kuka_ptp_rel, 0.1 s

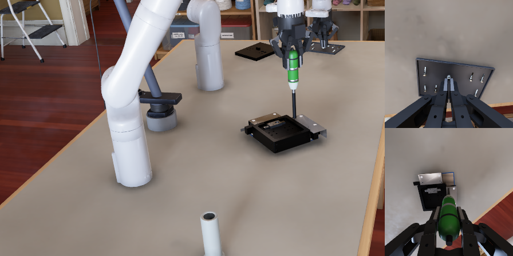R joints 28 34 -25 77 14 72 76, 440 19 230, 0 0 -100, 77 64 0, 31. L joints -57 47 -15 94 25 37 126, 407 735 36, 2 12 -99, -99 16 0, 2. Camera 810 -1582 851, -36 82 -44, 93 35 -12

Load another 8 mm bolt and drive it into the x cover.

R: PTP_REL {A1 0.25, A2 -0.36, A3 -0.14, A4 -1.31, A5 -0.18, A6 1.64, A7 -0.02}
R: GRIP(0.4)
L: PTP_REL {A1 0.04, A2 -0.85, A3 -0.84, A4 -1.00, A5 -0.84, A6 3.17, A7 0.51}
L: GRIP(0.0)
